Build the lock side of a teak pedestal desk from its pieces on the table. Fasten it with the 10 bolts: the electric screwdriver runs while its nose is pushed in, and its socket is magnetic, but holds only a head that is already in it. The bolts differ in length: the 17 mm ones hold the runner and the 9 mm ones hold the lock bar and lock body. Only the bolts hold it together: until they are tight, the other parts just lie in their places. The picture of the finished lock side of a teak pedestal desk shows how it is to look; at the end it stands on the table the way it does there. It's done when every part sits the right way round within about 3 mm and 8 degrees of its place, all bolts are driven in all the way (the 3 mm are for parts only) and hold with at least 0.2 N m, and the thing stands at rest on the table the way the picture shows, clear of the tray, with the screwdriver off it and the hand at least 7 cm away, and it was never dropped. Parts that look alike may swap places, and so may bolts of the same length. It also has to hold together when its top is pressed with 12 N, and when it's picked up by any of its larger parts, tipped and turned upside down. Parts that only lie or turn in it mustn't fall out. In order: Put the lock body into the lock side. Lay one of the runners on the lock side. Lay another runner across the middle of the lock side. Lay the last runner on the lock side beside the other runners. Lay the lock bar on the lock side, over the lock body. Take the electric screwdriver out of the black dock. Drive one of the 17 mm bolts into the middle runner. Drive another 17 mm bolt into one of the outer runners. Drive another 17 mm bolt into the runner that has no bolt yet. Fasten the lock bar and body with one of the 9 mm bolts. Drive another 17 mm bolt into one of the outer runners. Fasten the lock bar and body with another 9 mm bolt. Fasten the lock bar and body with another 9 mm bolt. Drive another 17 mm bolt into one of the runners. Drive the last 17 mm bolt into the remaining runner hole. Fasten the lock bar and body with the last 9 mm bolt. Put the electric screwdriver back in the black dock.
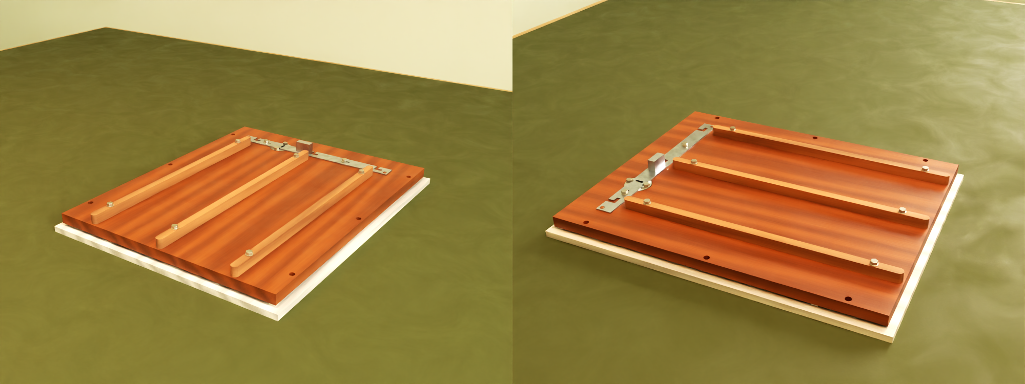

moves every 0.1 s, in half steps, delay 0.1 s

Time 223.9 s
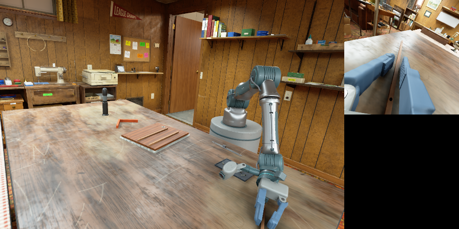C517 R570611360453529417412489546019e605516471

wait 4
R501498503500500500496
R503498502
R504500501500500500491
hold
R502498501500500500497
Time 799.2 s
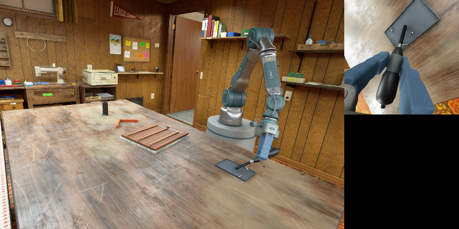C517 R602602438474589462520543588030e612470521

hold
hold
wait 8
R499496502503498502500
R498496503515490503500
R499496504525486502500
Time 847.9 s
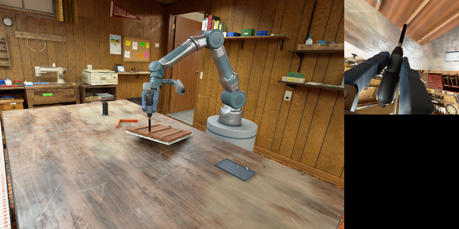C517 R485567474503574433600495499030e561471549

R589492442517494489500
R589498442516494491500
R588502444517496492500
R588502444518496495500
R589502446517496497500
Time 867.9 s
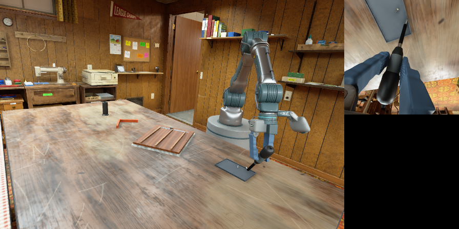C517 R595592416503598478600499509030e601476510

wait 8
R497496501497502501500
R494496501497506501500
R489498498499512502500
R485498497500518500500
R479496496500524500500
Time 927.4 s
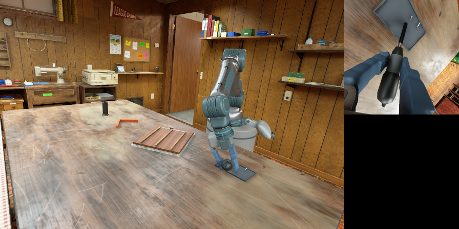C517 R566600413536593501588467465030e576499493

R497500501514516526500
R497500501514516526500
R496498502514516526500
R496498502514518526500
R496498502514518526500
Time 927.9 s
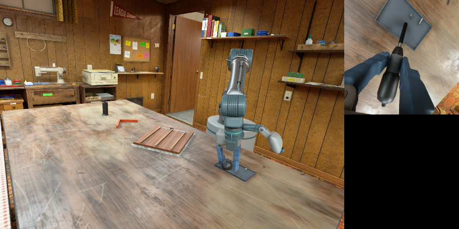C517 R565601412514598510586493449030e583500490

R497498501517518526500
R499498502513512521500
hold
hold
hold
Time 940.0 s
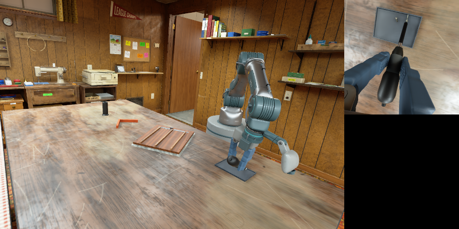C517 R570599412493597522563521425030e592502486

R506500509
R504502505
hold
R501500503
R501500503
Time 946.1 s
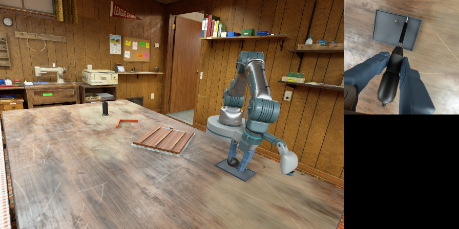C517 R571601414495597524563522425030e591503485

R501500503506500494500
R501500503505500496500
R501500503505500496500
R501500503502500497500
R501498503502500497500
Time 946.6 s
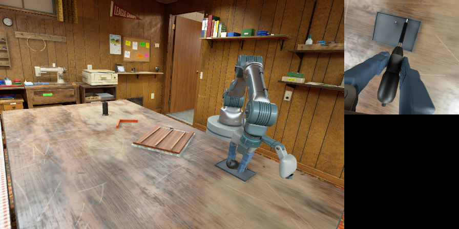C517 R571602413500596528564522426030e590506483

hold
R502496504
hold
hold
hold
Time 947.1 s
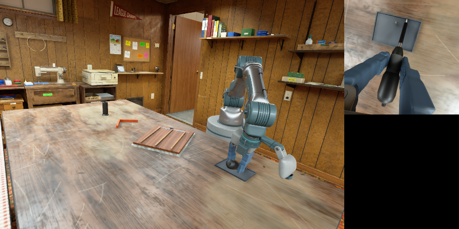C517 R571602413500596529564522427030e590507483

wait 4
R501494503
R499494502
R497492498
R495492497
R493490496
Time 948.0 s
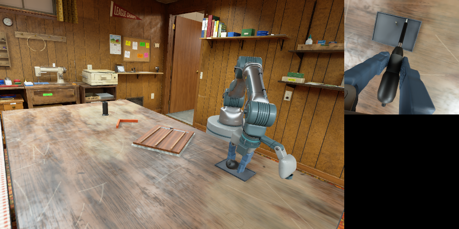C517 R570601413500596529564522427030e589508483

R491490499
R488490499
R489492502
R491492503
hold
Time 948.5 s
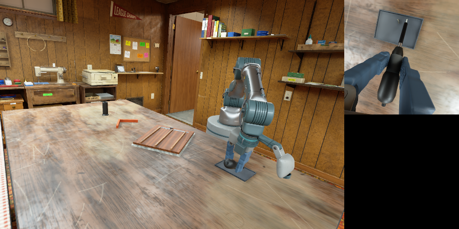C517 R568600412500596529564522426030e588509482

hold
hold
hold
hold
hold
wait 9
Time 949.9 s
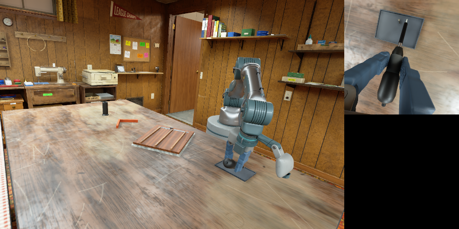C517 R568600412500596529564522426030e588509482

hold
hold
hold
hold
hold
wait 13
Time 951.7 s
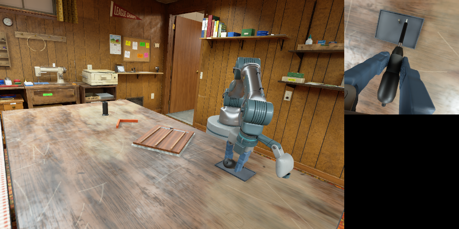C517 R568600412500596529564522426030e588509482

hold
hold
hold
hold
hold
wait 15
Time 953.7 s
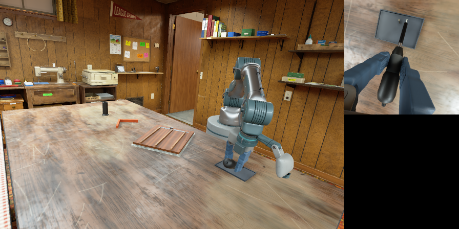C517 R568600412500596529564522426030e588509482

hold
hold
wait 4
R501486503
R499470504
R493452510499502504500
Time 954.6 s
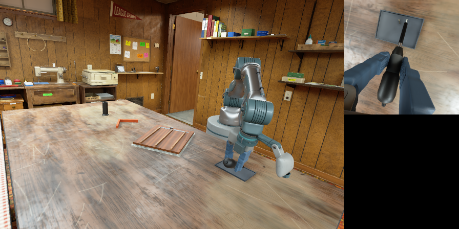C517 R568597412500596529564522426030e588508483

R483438518495508511500
R467436531495514518500
R448438542495520526500
R432448551496526531500
R423456554494528537500
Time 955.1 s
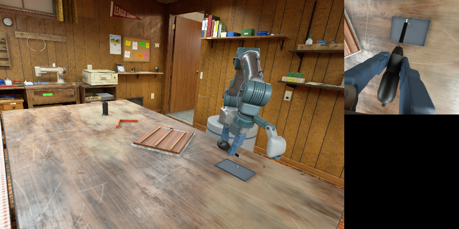C517 R556583422485595526545530416030e588495492

R418458558494530542500
R415456559493530543500
R417454563489530545500
R422458566488528547500
R430462569485524548500
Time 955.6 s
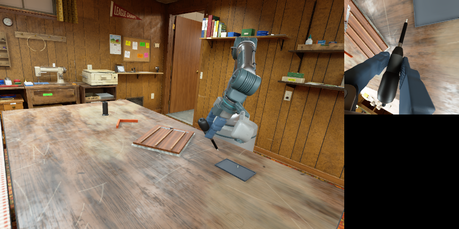C517 R537575435460588525513533406030e588483504

R433468568484522545500
R434472566482520541500
R436472568480518537500
R437474566479516534500
R439478563483514529500
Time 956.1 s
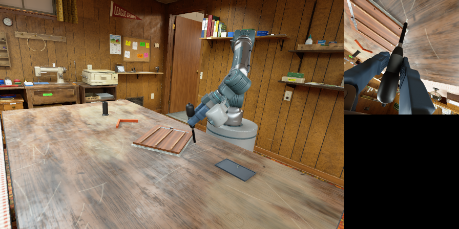C517 R519568454434572520486514402030e589473517

R442490555484512523500
R445498550488512518500
R451504544490510515500
R461508537492510512500
R471514526494508508500
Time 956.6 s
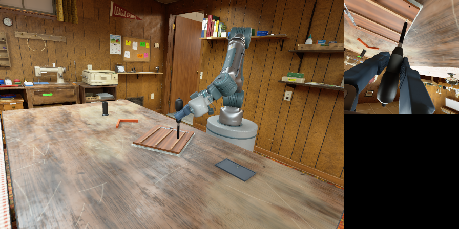C517 R506569464426564520475502403030e587471522

R479518517497504505500
R489520509
R495516504
R499508502
R499502502500502500500
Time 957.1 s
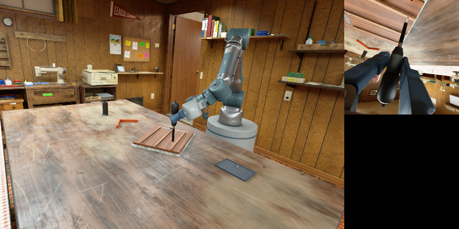C517 R504573466425563520475501403030e584473520

hold
hold
hold
hold
hold
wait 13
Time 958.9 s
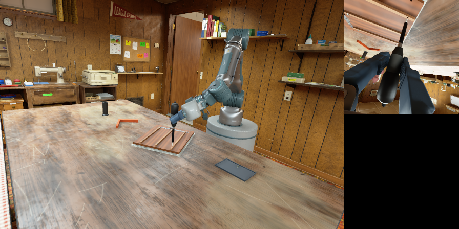C517 R504573466425563521474500403030e584473520

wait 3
R501498503
R501500503
R501502503
hold
R502500501
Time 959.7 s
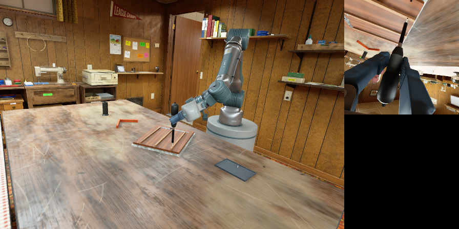C517 R504574466425563521474501403030e584474519

R501500503
hold
R499498504
R501498503
R502500501
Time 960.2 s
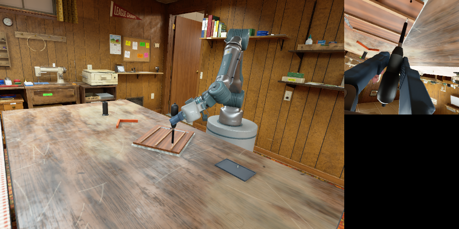C517 R504575466425563521474500403030e584474519

R502500501
R501496503
hold
hold
hold
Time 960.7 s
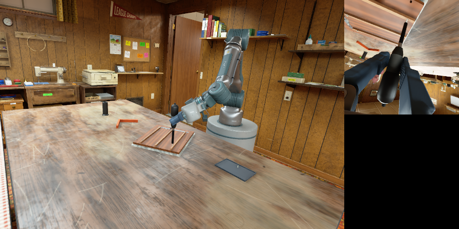C517 R504575466426564520474500403030e584474519

hold
hold
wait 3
R502496501
hold
R502498501
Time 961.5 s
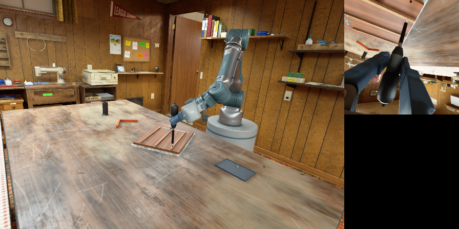C517 R504575465425563521474500403030e584474519

R500498500
R500498500
R500498500
R500498500
R500498500
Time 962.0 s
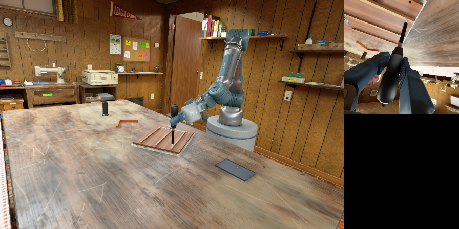C517 R504576465426563521474501403030e584474518

R502498501
R499500504
hold
R498498506
R501496506
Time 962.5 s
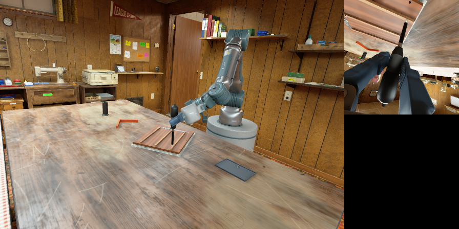C517 R503576465426564521474501403030e583474518

R502498504
hold
hold
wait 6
R501498503
hold
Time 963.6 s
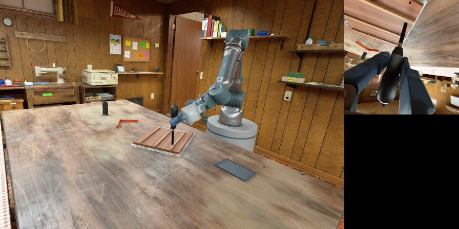C517 R504577465425563520474500403030e583474518

R501500503
R502500504
R502500504
R501500503
R502500501
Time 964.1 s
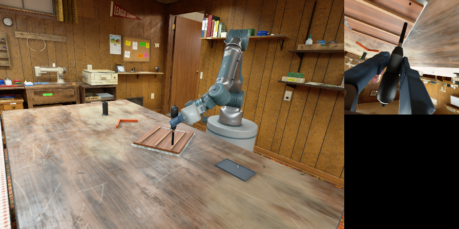C517 R504578466425563521474500403030e583475518

R502500501
R501496503
hold
hold
hold
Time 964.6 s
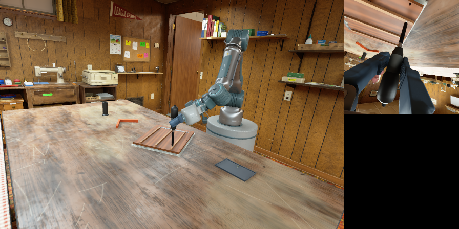C517 R504578466425563521474500403030e583475518

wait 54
R502498501
R501502503
R501506503
R501506503
hold
hold
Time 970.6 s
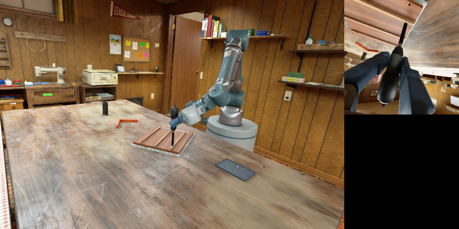C517 R504578465425563521474501403030e583475517

R501504503
R502504504
R502504504
R501504506
hold
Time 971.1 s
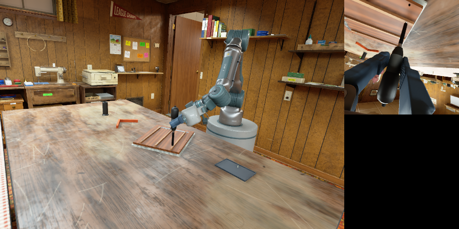C517 R504578465425563521474500403030e583475517

R498504506
R497504505
hold
R498504503
R499504502
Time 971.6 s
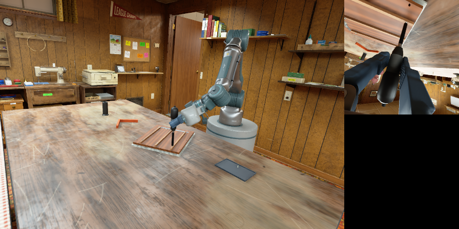C517 R504579465426564520474500403030e583475517

R500504500
R502502501
R501502503
R501504506
hold
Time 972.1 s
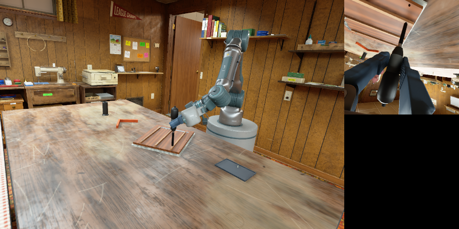C517 R504579465425563521474501403030e583475517

hold
hold
R499504504
hold
hold
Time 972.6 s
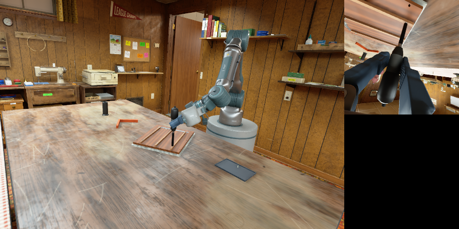C517 R504579465425563521474501403030e583475517

hold
R499504504
hold
hold
R501504503
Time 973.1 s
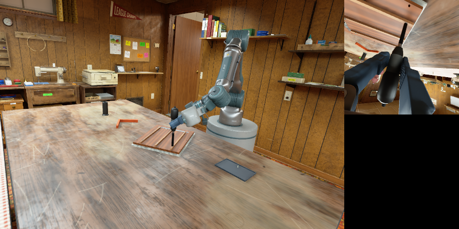C517 R504579465425563521474501403030e583475517

hold
hold
R499504504
hold
hold
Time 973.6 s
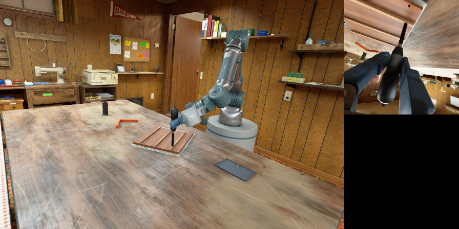C517 R504579465425563521474501403030e583476516

hold
R499504504
hold
hold
hold
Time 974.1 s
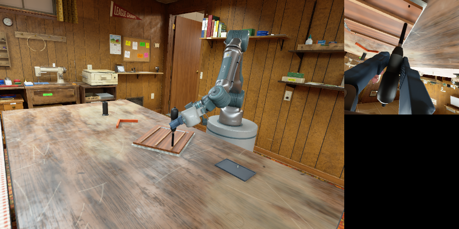C517 R504580465425563521474501403030e583476516

R499504504
hold
hold
hold
R501504503
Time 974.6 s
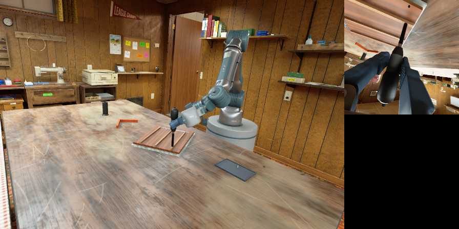C517 R504580465425563521474501403030e583476516

hold
hold
R499504504
hold
hold
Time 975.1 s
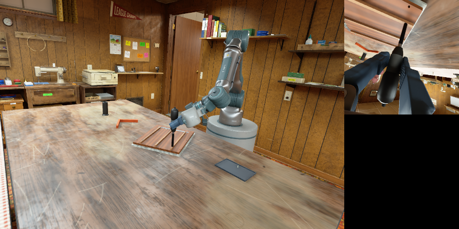C517 R504580465425563521474501403030e583476516

hold
hold
R499504504
hold
hold
